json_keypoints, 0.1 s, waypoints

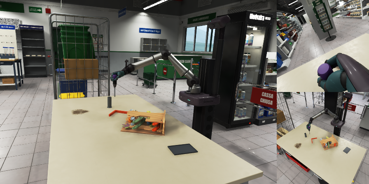R 739 -234 302, 45 73 -50, 85 -53 -1, 1, tips 16 40 122, 23 55 124, 6 57 124, -10 43 56, -22 42 51. Base. Camera 1202 1401 573, -38 -90 -22, -92 39 3
{"arm": {"points": [684.1, -322.1, 362.7, 729.5, -228.3, 302.3, 747.6, -239.6, 302.1], "thumb": [16.0, 39.8, 122.5], "index": [22.6, 55.5, 123.7], "middle": [5.9, 56.8, 124.0], "ring": [-10.0, 43.2, 55.9], "little": [-21.5, 41.5, 51.1]}, "base": [0.0, 0.0, 0.000]}

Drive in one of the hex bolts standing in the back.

{"arm": {"points": [678.3, -249.0, 362.0, 705.5, -149.5, 299.8, 724.1, -156.8, 299.5], "thumb": [16.8, 45.8, 120.7], "index": [22.0, 52.2, 123.2], "middle": [5.7, 54.2, 122.9], "ring": [-10.2, 43.4, 55.6], "little": [-21.0, 40.8, 51.3]}, "base": [0.0, -0.7, 0.000]}
